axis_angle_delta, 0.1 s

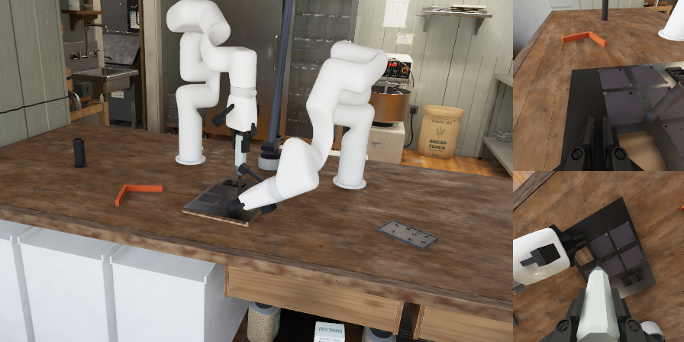R 412 -4 214, 1 1 -100, -55 -84 -1, 34. L 493 15 42, -18 -82 -54, -98 21 0, 12. Camera 1652 373 604, -91 -24 -35, -27 96 5

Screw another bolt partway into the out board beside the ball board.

right position: 0.1 0.0 1.1; rotation: -0.87 0.50 -0.03 0.3; gripper: 0.0
left position: 0.0 0.1 -0.3; rotation: 0.91 0.03 0.41 0.4; gripper: 1.2
